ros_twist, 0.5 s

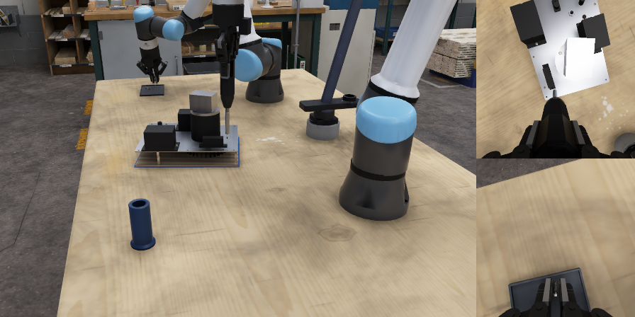R 463 -679 44, -10 -31 -95, -95 31 0, 8. L 325 119 257, 1 -2 -100, -50 -86 1, 34. Camera 562 1199 510, -22 -88 -41, -97 24 0

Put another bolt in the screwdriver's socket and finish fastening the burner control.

right_twist: {linear: {x: 0.000, y: -0.001, z: -0.027}, angular: {x: 0.00, y: 0.00, z: 0.00}}
right_gripper: {position: 0.009}
left_twist: {linear: {x: 0.011, y: 0.009, z: -0.027}, angular: {x: 0.00, y: 0.00, z: 0.00}}
left_gripper: {position: 0.024}
